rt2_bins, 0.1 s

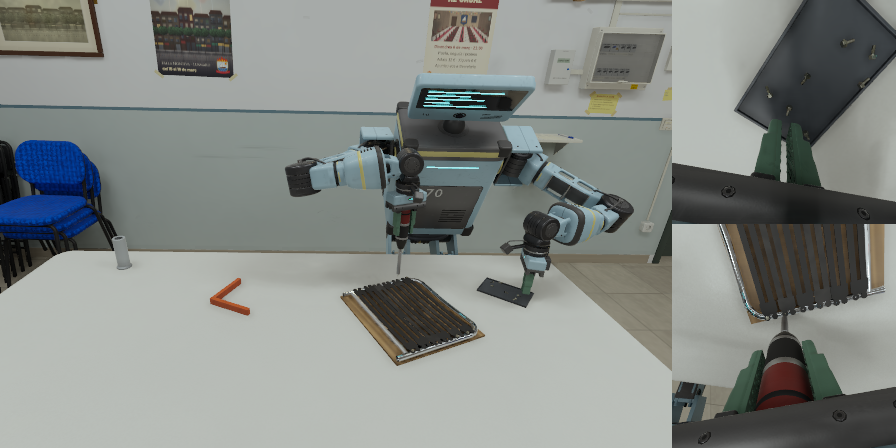R 345 -181 197, -1 0 -100, 40 -92 0, 37. L 407 197 35, 0 0 -100, -96 29 0, 7. Base. Camera 1411 -408 654, -92 2 -38, 1 100 2

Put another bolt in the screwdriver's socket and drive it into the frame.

0 128 128 128 128 128 128 193 127 127 124 128 129 126 235 128 128 128
